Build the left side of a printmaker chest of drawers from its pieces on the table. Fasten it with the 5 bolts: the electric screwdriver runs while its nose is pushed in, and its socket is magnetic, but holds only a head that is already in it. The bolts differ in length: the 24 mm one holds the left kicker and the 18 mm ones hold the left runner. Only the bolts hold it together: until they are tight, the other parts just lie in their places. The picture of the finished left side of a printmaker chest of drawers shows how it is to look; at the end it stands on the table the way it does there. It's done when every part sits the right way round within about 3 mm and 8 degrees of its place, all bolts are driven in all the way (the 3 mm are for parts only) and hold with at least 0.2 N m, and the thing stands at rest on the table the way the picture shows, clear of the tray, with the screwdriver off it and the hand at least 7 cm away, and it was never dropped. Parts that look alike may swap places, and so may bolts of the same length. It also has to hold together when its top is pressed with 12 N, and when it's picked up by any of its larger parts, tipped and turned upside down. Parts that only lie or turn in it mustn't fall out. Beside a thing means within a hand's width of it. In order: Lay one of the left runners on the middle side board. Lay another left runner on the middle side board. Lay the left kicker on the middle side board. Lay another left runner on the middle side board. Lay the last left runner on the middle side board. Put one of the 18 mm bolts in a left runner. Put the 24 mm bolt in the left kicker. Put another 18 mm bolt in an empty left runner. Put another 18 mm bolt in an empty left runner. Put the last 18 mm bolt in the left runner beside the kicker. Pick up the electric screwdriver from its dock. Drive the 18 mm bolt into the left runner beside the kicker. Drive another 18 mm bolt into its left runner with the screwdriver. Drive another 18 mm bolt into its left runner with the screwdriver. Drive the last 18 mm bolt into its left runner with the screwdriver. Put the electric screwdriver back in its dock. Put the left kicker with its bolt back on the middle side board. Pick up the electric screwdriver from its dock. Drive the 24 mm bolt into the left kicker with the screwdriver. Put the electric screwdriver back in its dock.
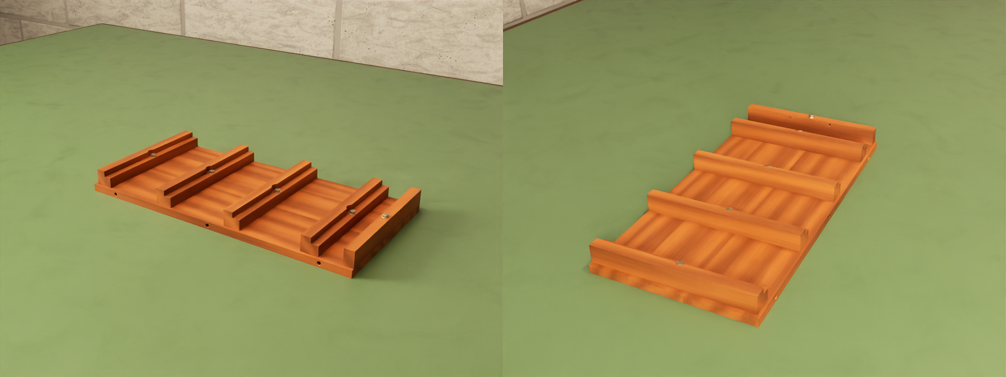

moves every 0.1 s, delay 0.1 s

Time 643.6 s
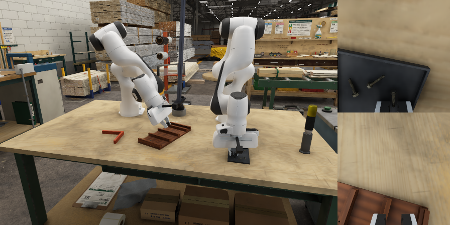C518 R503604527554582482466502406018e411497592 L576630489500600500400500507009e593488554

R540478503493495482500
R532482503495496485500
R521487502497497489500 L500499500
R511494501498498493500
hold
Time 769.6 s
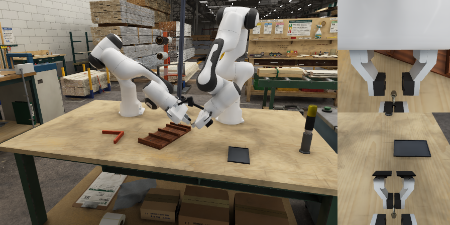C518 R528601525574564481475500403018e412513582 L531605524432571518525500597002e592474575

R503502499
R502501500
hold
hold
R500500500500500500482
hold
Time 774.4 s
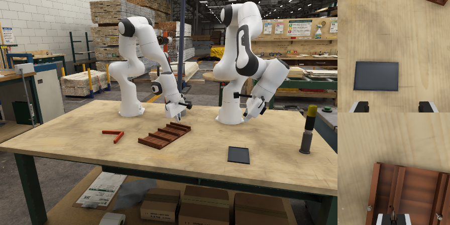C518 R514617573521597489454500411006e455480618 L595587504459590511525500597060e602467592

R499509502 L550484503498500491500
R501503500500500500500 L551484505498500491500
L551484504498500491500
L550483501498500491500
L549482499498500491500
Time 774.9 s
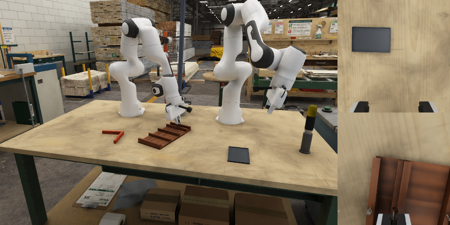C518 R514620574519598490453500412006e457481618 L619579505472596507525500597060e603467598

L549481497498500491500
L551481495498500490500
L551483493498500490500
L549484492498500491500
L546484492498500492500
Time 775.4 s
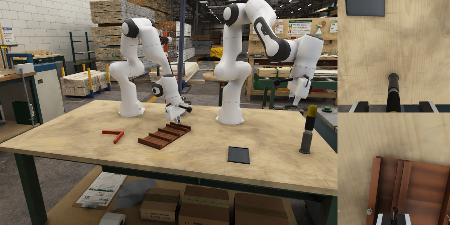C518 R514620574519598490453500412006e457481618 L646569503488599504525500597060e605467599

L542484493498500492500
L532487494498500494500
L520491495498500496500
L509496497
L503499499
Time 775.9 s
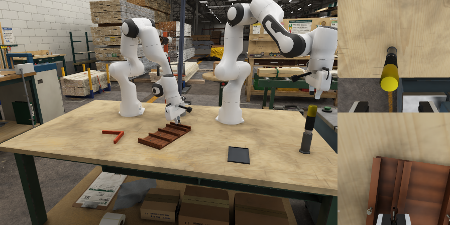C518 R514620574519598490453500412006e457481618 L666562500499600500526500597060e609467596

L500500500500500499500
hold
hold
hold
hold
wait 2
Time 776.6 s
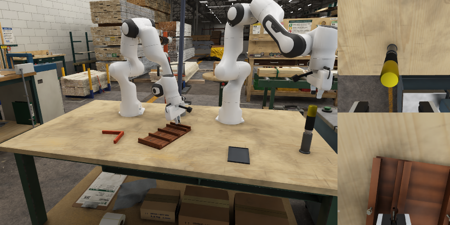C518 R514620574519598490453500412006e457481618 L666562500500600500526500597060e609467596

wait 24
R500501500
R500502500
R501504500501500501500
R501504501
R500503501
R499503500
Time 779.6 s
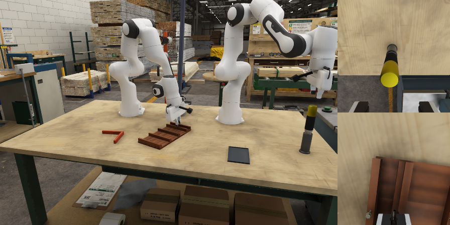C518 R514622574518598490453500412006e458482617 L666562500500600500526500597060e609467596

R500503500
R501502500
R501501500
R500502500
hold
R499502500
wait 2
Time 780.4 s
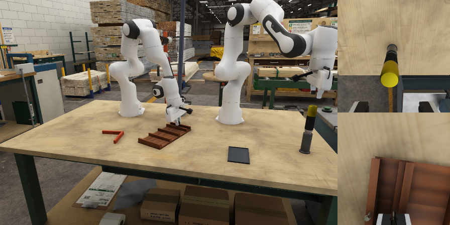C518 R514622574518598490453500412006e458482616 L666562500500600500526500597060e609467596

hold
hold
hold
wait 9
R498502501
hold
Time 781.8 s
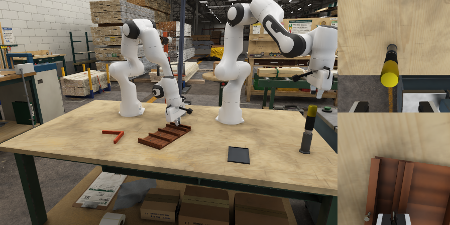C518 R514622574518598490453500412006e458482616 L666562500500600500526500597060e609467596

R498502501
hold
hold
hold
hold
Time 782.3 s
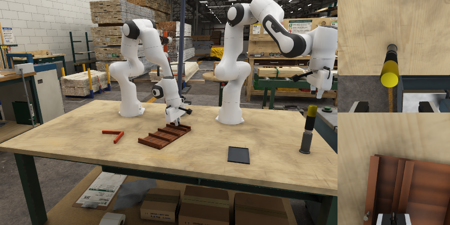C518 R513623574518598490453500412006e458483616 L666562500500600500526500597060e609467596

hold
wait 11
R500501499
hold
R500502500
R501501501500500500514
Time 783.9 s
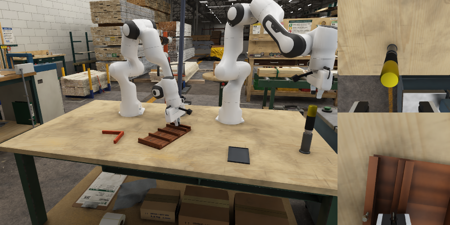C518 R513623574518598490453500412006e459483616 L666562500500600500526500597060e609467596

R501501501501500500508
hold
R499500499500500500500
hold
hold
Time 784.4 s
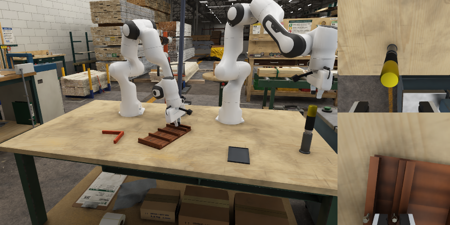C518 R513624574518598491453501412014e458483615 L666562500500600500526500597060e609467596

hold
hold
hold
hold
hold
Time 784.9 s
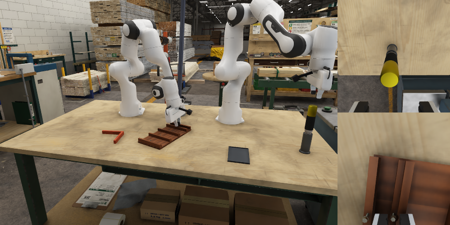C518 R513624574518598491453501412014e458483615 L666562500500600500526500597060e609467596

hold
hold
hold
hold
hold
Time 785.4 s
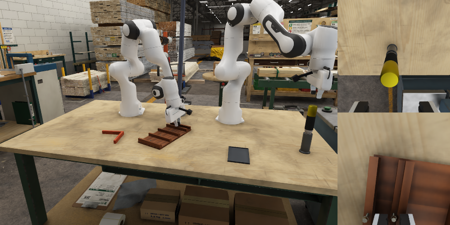C518 R513624574518598491453501412014e458483615 L666562500500600500526500597060e609467596

hold
hold
hold
hold
hold
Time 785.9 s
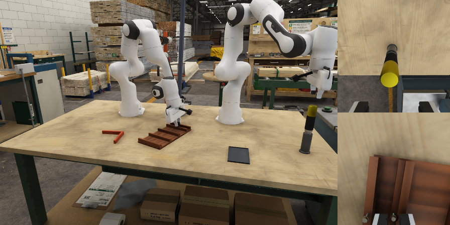C518 R513624574518598491453501412014e458483615 L666562500500600500526500597060e609467596

hold
hold
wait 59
R500497500 L500502499
R500494499 L499506499
R498489499500502499500 L498511498
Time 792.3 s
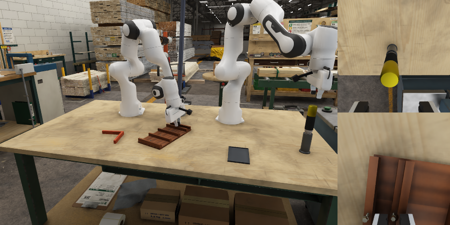C518 R513623574518598491453501412014e458482616 L666562500500600500526500597060e609467595

R496487498502505498486 L498515498
R493486495505513495500 L497519497
R490487491508520491500 L496522497
R485490489510526489500e466499484 L497524498
R483494488513530488500 L500524499
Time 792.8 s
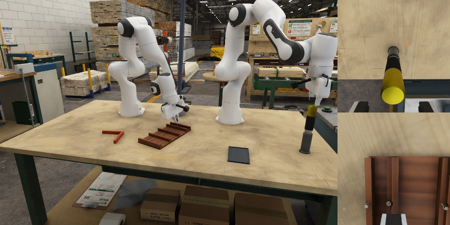C518 R510616572526596493435512425000e445479614 L664572498500600500526500597060e611469591

R483496488515532487500 L502523500
R483496486517532487500 L502519500
R483496486518530487500 L501513501
R483496485519530487500 L500509501
R483496486521529488500e456513489 L500505500
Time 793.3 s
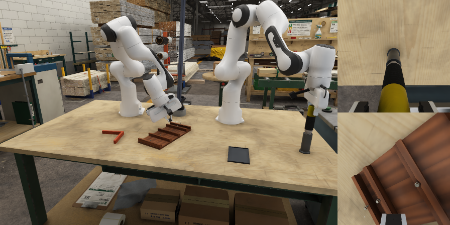C518 R500614565545589499413544478000e420484603 L665582498500600500526500597060e614470586

R484497486522528489500 L500503500
R484498486524527489500
R482498486525527490500
R482497486526526490500
R482497487526524491500 L500500500
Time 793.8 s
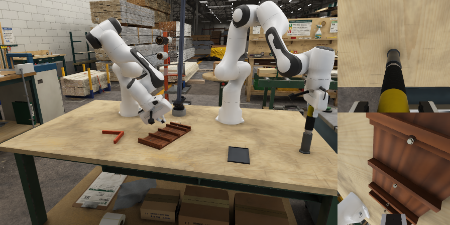C518 R492613559562578505426556537000e406489601 L665583498500600500526500597060e614470586

R482499487527523491500
R482499487528522491500
R482500487530521492500
R482500488530520493500
R484502489527517493500e488509497
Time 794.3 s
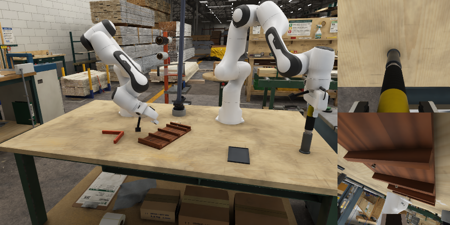C518 R483612552577562511461533586000e398491603 L665583498500600500526500597060e614470586

R486505491523514494500
R490508494516508496500
R495509496509504498500
R498508498
R499506499
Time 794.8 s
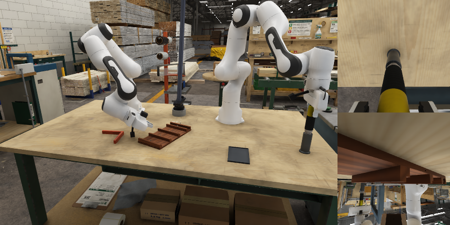C518 R476615548585550514484500599000e393497600 L665583498500600500526500597060e614470586

hold
hold
hold
hold
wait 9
L500500500500500500492
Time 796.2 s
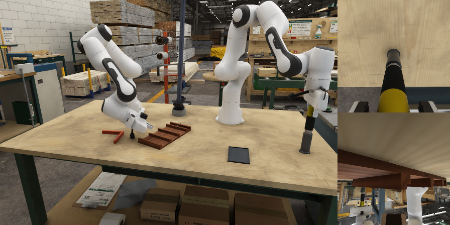C518 R476616548585550514484500599000e393497599 L665583498500600500526500597060e614470586

hold
hold
L500500500500500500492
hold
L500500500500500500492
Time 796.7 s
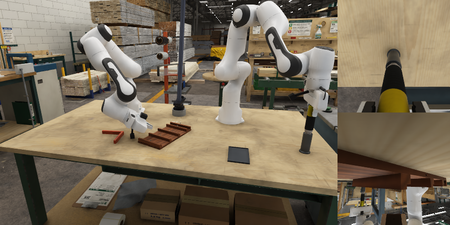C518 R476616548585550514484500599000e393497599 L665583498500600500526500597044e614470586

hold
L500500500500500500492
hold
L500500500500500500492
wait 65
R501502500 L500498500
R501505500 L500496501
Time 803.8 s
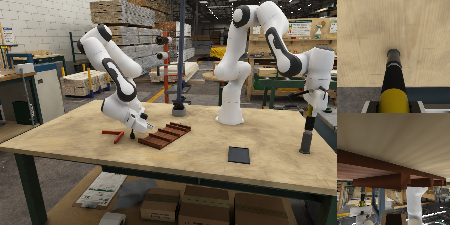C518 R476616548585550514484500599000e393497599 L665583498500600500526500597035e614470586

R500508501 L500489501
R500511501500501500500 L501482501
R500511500 L501474500
R501509499 L500472500
R500505499 L500471499
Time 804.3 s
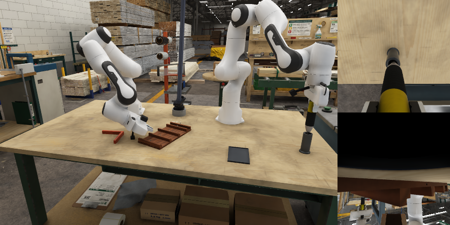C518 R476621548586550513484500599000e392502596 L665575499500600500526500597035e611468591

R501503500 L500474499
R500502500 L501473499
R500502500 L501473499
R500502500 L500473499
L498474500
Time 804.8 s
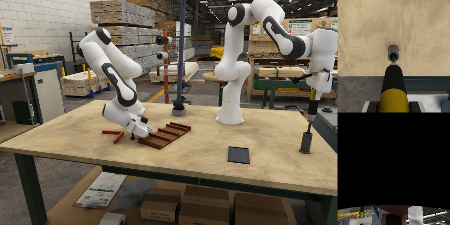C518 R477622548585551513484501599000e392502596 L665561498500600500526500597035e609467596

R501502501 L493477503
R500503501 L486483507
R500504501 L475491513
L465497518
R499505501 L456501518
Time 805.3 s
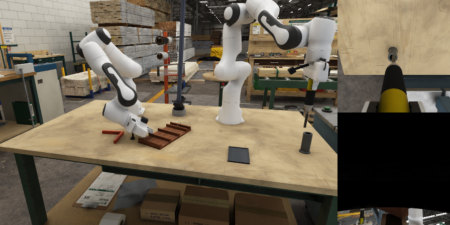C518 R477623548585551513484501599000e392502596 L659553501500600500526500597035e605466603

L451503514e479500525
R500505500 L448504509
L449505505
L449506497
L449506491
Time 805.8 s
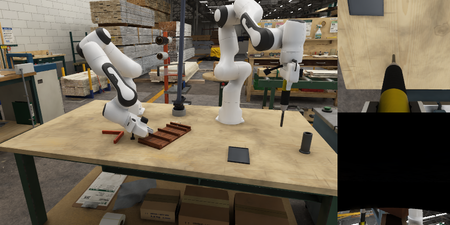C518 R477623548585551513484501599000e392502596 L634555508501600500525500597035e595466616

L448506489
L447506492
L446505496
L446503498
L447502499e493501502
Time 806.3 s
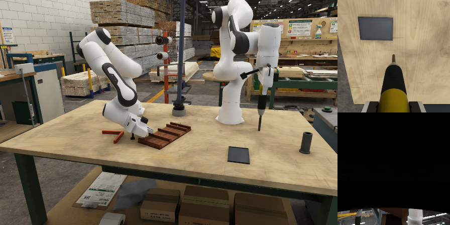C518 R477623548585551513484501599000e392502596 L603559505501600500525500597035e593467617

L448502501
L449501505
L450500510
L450500516
L449501520
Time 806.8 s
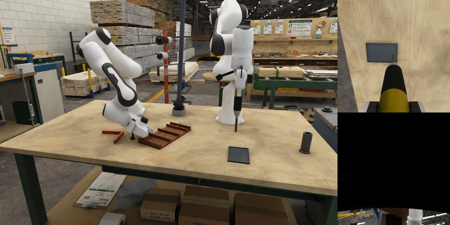C518 R477623548585551513484501599000e392502596 L576560508501600500525500597035e590467620

L449503522e494503513
L451503523
L454503527
L458502532
L460503535
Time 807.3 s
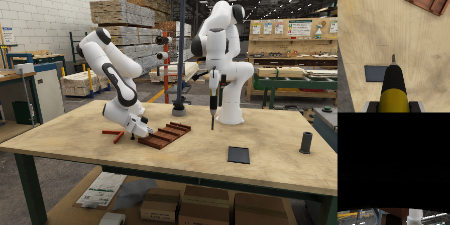C518 R477623548585551513485501599000e392502596 L551562522501600500525500597035e589469628

L462504537e500506520
L465503538
L469502540
L471502543
L471504545501500500500e508509523
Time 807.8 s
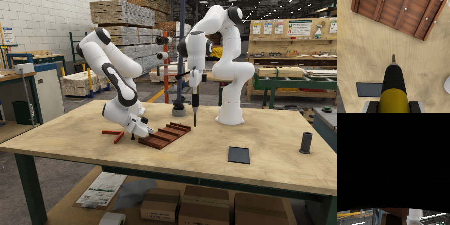C518 R477623548585551513485501599000e392502596 L534564540500600499525500597035e590472637

L473504546
L476503547
L480503549
L484503549e518512523
L488506544
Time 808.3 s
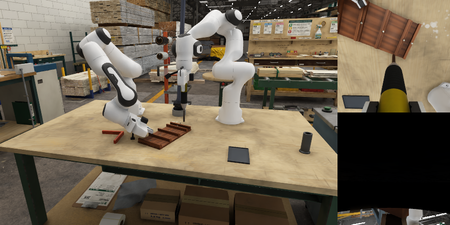C518 R477623548585551513484501599000e392502596 L521567565501600500525500597035e597477649

L491510536
L494513524
L497513513
L500510505
L500505502
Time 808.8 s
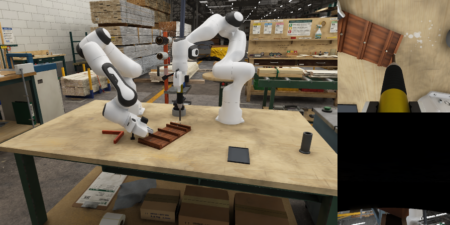C518 R477623548585551513484501599000e392502596 L517574581501600500525500597035e602479654

L500501500
hold
hold
hold
hold
hold
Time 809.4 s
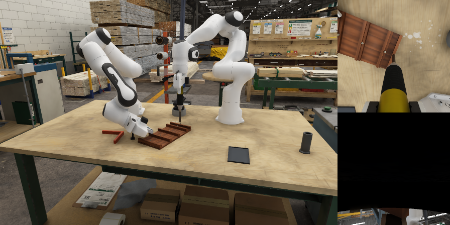C518 R477623548585551513484501599000e392502596 L517575582500600500525500597035e602479653

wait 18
L500500500
L501500499
L502502499
L502503499
L501503500
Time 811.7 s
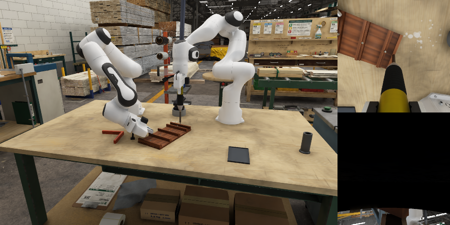C518 R477623548585551513484501599000e392502596 L518575581500600500525500597035e602479653

L500502500
L500503500
Le497501501
hold
hold
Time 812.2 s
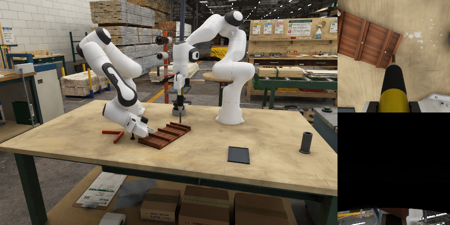C518 R477623548585551513484501599000e392502596 L518576581500600500525500597035e601479653

L502502500
L503502499
L503502501
L502502503
L500502503
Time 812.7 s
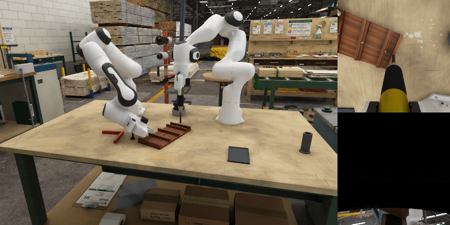C518 R477623548585551513484501599000e392502596 L518576581500600500525500597035e602480654

L498502502
L497502500
L498501498
L500501496
L501501496
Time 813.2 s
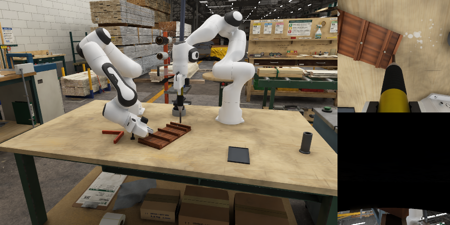C518 R477623548585551513484501599000e392502596 L517576581501600501525499597035e601479653

L502502499
L501502502
hold
hold
hold
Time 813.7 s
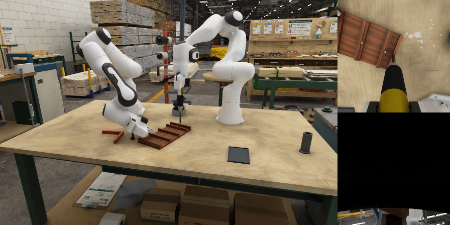C518 R477623548585551513484501599000e392502596 L518576581500600500525500597035e601479653

hold
hold
hold
hold
hold
hold
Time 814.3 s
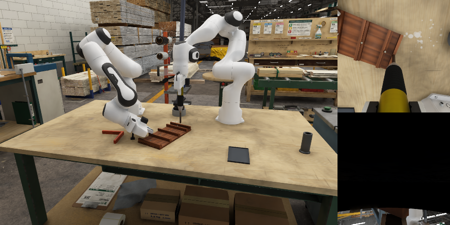C518 R477623548585551513484501599000e392502596 L518576581500600500525499597035e601479653

hold
hold
hold
hold
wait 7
L501503500
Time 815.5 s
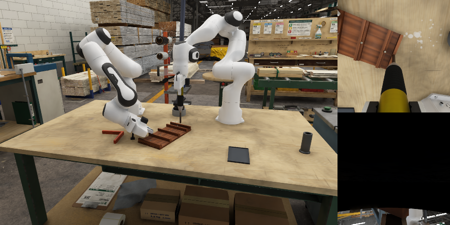C518 R477623548585551513484501599000e392502596 L518576581500600501525499597035e601479653

L501504500
hold
L500503500
L500504500
hold
